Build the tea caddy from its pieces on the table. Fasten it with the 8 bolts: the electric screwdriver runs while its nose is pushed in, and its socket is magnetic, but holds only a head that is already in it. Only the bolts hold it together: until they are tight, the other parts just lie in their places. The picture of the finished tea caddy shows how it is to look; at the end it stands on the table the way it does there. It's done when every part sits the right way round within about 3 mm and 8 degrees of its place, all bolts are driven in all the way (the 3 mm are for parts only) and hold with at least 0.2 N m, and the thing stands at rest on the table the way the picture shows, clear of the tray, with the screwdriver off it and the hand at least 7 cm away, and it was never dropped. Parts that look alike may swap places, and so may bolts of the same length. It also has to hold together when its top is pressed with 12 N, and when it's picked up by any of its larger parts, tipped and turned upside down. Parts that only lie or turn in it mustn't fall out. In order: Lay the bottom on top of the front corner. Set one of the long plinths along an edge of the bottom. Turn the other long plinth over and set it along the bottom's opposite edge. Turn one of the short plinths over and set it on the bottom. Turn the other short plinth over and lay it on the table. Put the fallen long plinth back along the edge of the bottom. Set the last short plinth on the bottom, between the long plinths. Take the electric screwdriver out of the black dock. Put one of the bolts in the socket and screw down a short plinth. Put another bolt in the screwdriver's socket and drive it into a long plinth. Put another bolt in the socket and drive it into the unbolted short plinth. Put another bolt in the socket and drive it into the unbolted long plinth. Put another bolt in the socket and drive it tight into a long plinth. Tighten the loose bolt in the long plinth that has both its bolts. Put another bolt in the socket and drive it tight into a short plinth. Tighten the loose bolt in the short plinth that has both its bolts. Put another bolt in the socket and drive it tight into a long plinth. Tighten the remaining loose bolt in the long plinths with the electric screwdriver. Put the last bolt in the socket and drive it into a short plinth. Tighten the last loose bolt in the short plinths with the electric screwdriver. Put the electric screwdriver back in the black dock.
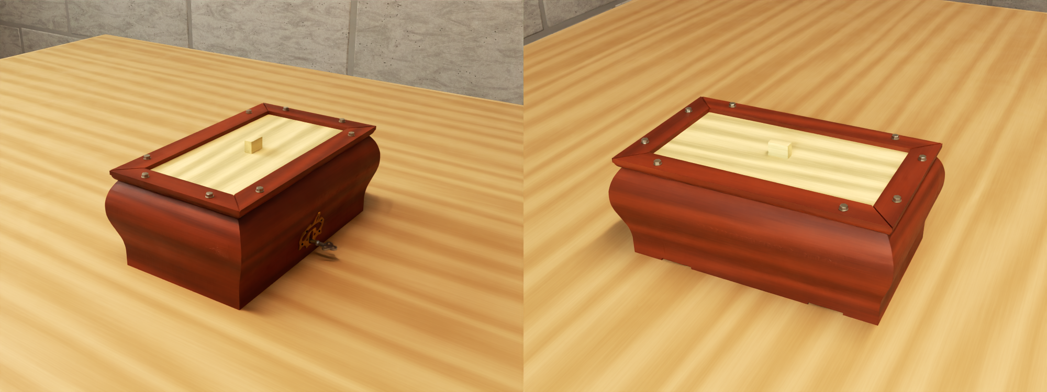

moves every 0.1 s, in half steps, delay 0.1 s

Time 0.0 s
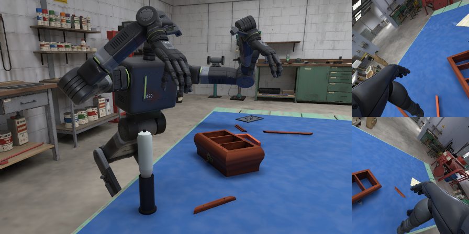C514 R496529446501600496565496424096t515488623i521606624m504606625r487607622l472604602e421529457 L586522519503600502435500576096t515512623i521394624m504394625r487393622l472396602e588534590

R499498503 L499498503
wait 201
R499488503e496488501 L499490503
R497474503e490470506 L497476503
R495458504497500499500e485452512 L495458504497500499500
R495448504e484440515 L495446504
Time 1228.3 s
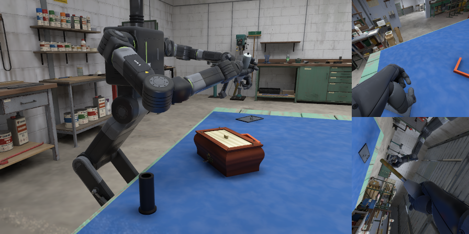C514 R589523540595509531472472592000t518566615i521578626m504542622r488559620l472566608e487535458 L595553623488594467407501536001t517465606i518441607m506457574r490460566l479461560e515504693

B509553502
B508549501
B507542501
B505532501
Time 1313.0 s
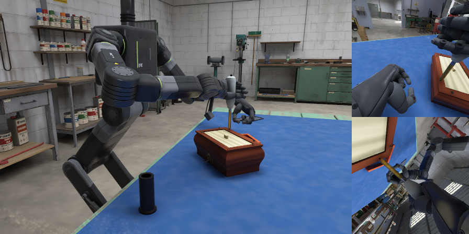C514 R567543502597508522477519595000t518566615i521578626m504542622r488559620l471566608e460526428 L569577524463577448419501559001t517465606i518441608m507456574r490460566l479461559e518561622

Rl499500500
Rm501492495
hold
hold
Rl501500500
Rm501493497
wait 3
Rm501492495
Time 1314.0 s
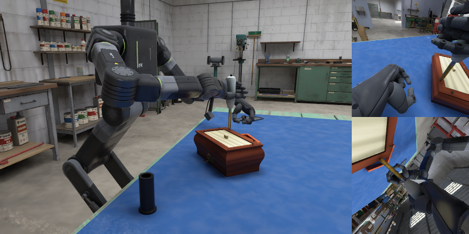C514 R567543502597508522477519595000t518566615i521578626m504542622r488559620l472566608e460526428 L569577524463577448419501559001t517465606i518441608m507456574r490460566l479461559e518561622

hold
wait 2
Rm501493497
hold
hold
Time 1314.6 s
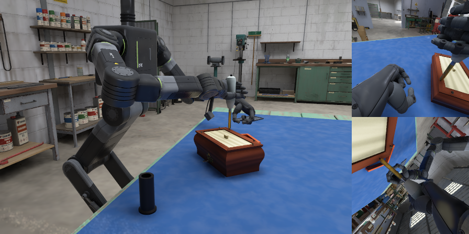C514 R567543502597508522477519595000t518566615i521578626m504542622r488559620l472566608e460526428 L569577524463577448419501559001t517465606i518441608m507456574r490460566l479461559e518561622

hold
Rm501492495
hold
Rm501492496
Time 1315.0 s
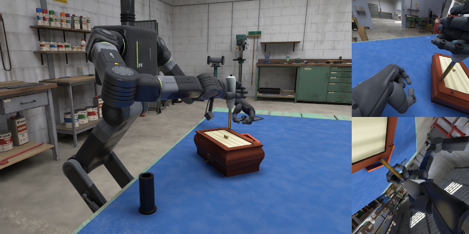C514 R567543502597508522477519595000t518566615i521578626m505542621r488559620l472566608e460526428 L569577524463577448419501559001t517465606i518441608m507456574r490460566l479461559e518561622

hold
hold
hold
hold
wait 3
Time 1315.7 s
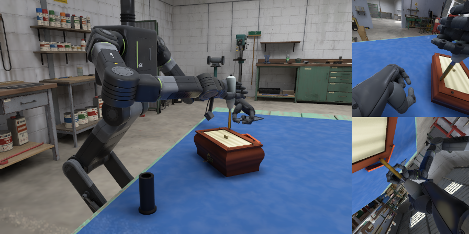C514 R567543502597508522477519595000t518566615i521578626m505543622r488559620l472566608e460526428 L569577524463577448419501559001t517465606i518441608m507456574r490460566l479461559e518561622

hold
hold
hold
hold
hold
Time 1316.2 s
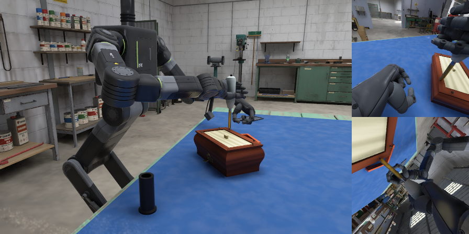C514 R567543502597508522477519595000t518566615i521578626m505543622r488559620l472566608e460526428 L569577524463577448419501559001t517465606i518441608m507456574r490460566l479461559e518561622

hold
R498498501
R498500501
hold
R500502500
R500504500m501492495
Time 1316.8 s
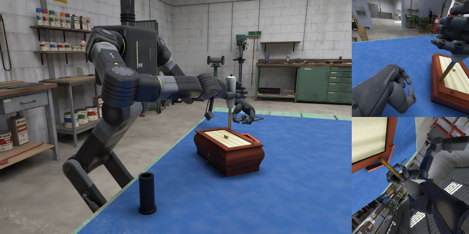C514 R567543502597508522477519595000t518566615i521578626m505543622r488559620l472566608e460526429 L569577524463577448419501559001t517465606i518441608m507456574r490460566l479461559e518561622

hold
R498504501
hold
R498504501
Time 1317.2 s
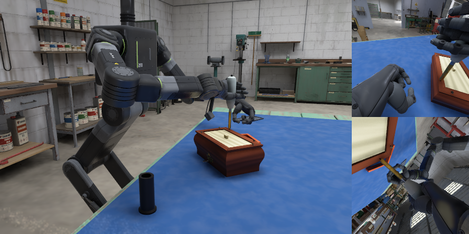C514 R567544502597508522477519596000t518566615i521578626m504542621r488559620l472566608e460526429 L569577524463577448419501559001t517465606i518441608m507456574r490460566l479461559e518561622

hold
hold
hold
hold
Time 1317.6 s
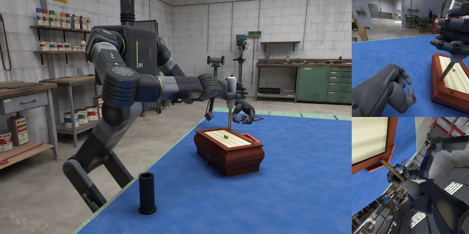C514 R567544502597509522477519596000t518566615i521578626m504542621r488559620l472566608e460526429 L569577524463577448419501559001t517465606i518441608m507456574r490460566l479461559e518561622

R497504503m501493497
hold
hold
R496504501
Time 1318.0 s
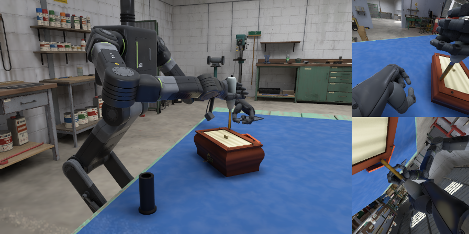C514 R567544502597509522477519596000t518566615i521578626m504542622r488559620l472566608e461526429 L569577524463577448419501559001t517465606i518441608m507456574r490460566l479461559e518561622

hold
hold
hold
R496504501
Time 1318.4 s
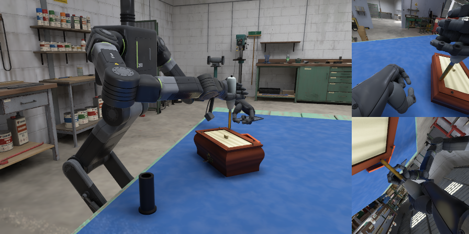C514 R567544502597508522477519595000t518566615i521578626m504542622r488559620l472566608e460526429 L569577524463577448419501559001t517465606i518441608m507456574r490460566l479461559e518561622

hold
R498506501m501492495
hold
R496506501
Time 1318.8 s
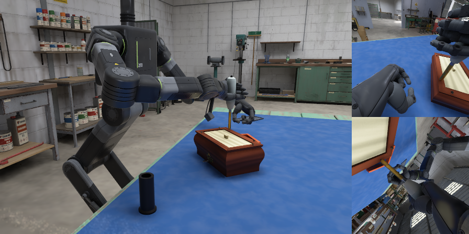C514 R567544502597508522477519596000t518566615i521578626m505542622r488559620l472566608e460527429 L569577524463577448419501559001t517465606i518441608m507456574r490460566l479461559e518561622

hold
Rm501493497
hold
R498504501
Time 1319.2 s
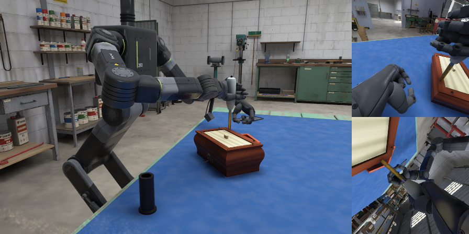C514 R567544502597508522477519596000t518566615i521578626m504542622r488559620l472566608e460527429 L569577524463577448419501559001t517465606i518441608m507456574r490460566l479461559e518561622

hold
hold
Rm501492495
R499506503
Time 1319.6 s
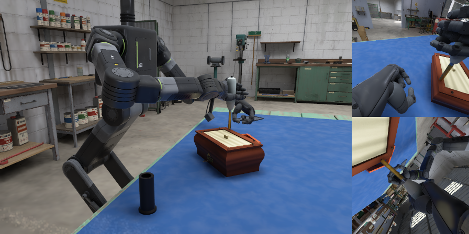C514 R567545502597509522477519596000t518566615i520578626m504542622r488559620l472566608e460527429 L569577524463577448419501559001t517465606i518441608m507456574r490460566l479461559e518561622

hold
hold
R496506501m501493497
hold
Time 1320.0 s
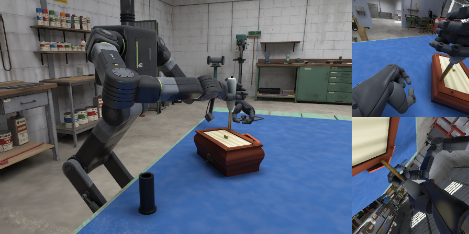C514 R567545502597509522477519596000t518566615i521578626m505542621r488559620l472566608e460527429 L569577524463577448419501559001t517465606i518441608m507456574r490460566l479461559e518561622

hold
R499506503
hold
Rm501492495
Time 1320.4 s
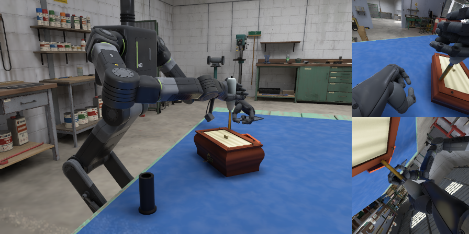C514 R567545502597509522477519595000t518566615i520578626m504542622r488559620l472566608e460527429 L568577524463577448419501559001t517465606i518441608m507456574r490460566l479461559e518561622

hold
R496506501
Rm501493496
Rm500493497
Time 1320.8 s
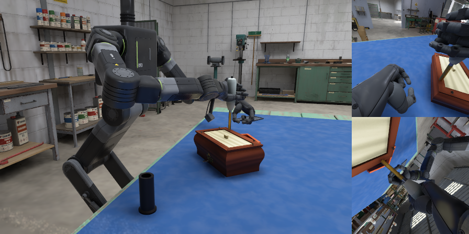C514 R567545502597509522477519595000t518566615i521578626m505542621r488559620l472566608e460527429 L569577524463577448419501559001t517465606i518441608m507456574r490460566l479461559e518561622

R498506501
hold
hold
R496506501
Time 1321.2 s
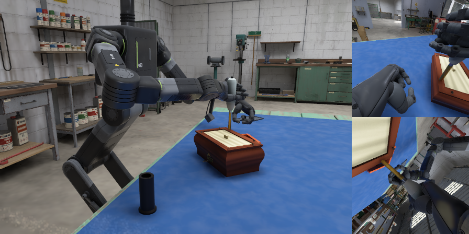C514 R567545502597509522477519596000t518566615i521578626m505543622r488559620l472566608e460527429 L569577524463577448419501559001t517465606i518441608m507456574r490460566l479461559e518561622

hold
hold
hold
hold
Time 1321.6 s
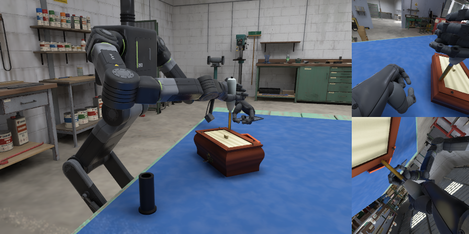C514 R567545502597509522477519596000t518566615i521578626m505543622r488559620l472566608e460527429 L569577524463577448419501559001t517465606i518441608m507456574r490460566l479461559e518561622

hold
hold
hold
hold
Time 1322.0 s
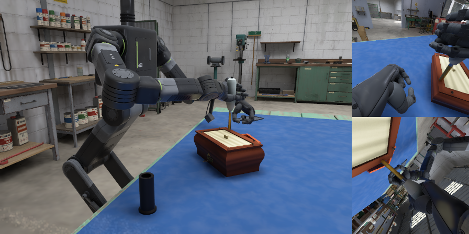C514 R567545502597509522477519596000t518566615i521578626m505543622r488559620l472566608e460527429 L569577524463577448419501559001t517465606i518441608m507456574r490460566l479461559e518561622

hold
Rm500492495
hold
hold
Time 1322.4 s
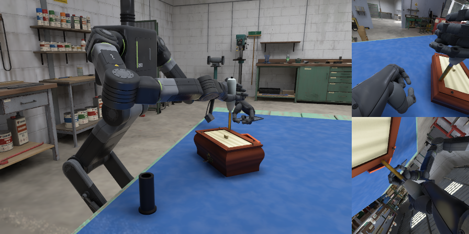C514 R567545502597509522477519596000t518566615i521578626m505542622r488559620l472566608e460528429 L569577524463577448419501559001t517465606i518441608m507456574r490460566l479461559e518561622

hold
hold
hold
hold
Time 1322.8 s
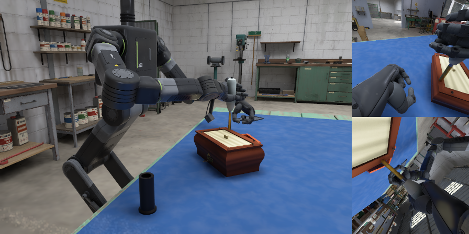C514 R567545502597509522477519596000t518566615i521578626m505542621r488559620l472566608e460528429 L569577524463577448419501559001t517465606i518441608m507456574r490460566l479461559e518561622

hold
Rm500493497
hold
hold
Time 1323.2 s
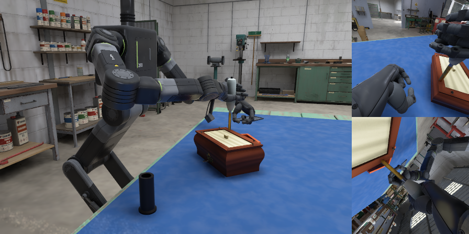C514 R567545502597509522477519595000t518566616i521578626m505542622r488559620l472566608e460528429 L569577524463577448419501559001t517465606i518441608m507456574r490460566l479461559e518561622

hold
hold
hold
hold
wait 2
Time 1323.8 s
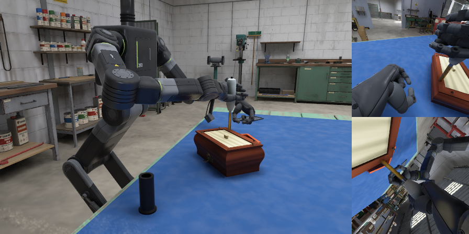C514 R567545502597509522477519596000t518566616i521578626m505542621r488559620l472566608e460528429 L569577524463577448419501559001t517465606i518441608m507456574r490460566l479461559e518561622

hold
hold
hold
hold
Rl501500500
Rm500492495
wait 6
Rm500493497
hold
hold
hold
Rl499500500
hold
